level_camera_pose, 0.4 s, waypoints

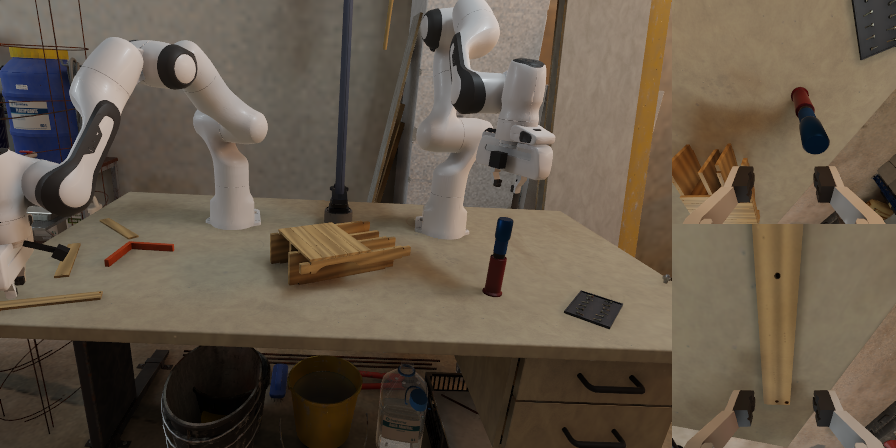R -659 464 829, 0 100 0, 35 0 -94, 45. L 427 245 1035, 0 100 0, 42 0 -91, 46. Camera 515, 2 33 94, 100 -5 0
R335616457500600500535500406045 L607561509500600500542500409046

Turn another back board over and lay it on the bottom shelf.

R339625460500600500532500405045
